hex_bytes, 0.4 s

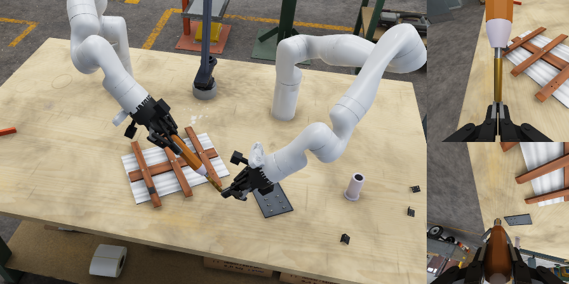R -99 751 737, 64 72 -27, 16 21 96, 30. L 48 888 680, -70 71 6, 23 14 96, 2. Camera 1014, 0 71 70, 100 0 0

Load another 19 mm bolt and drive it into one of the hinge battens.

8047F179D800800800FFF800800800800800800FFF
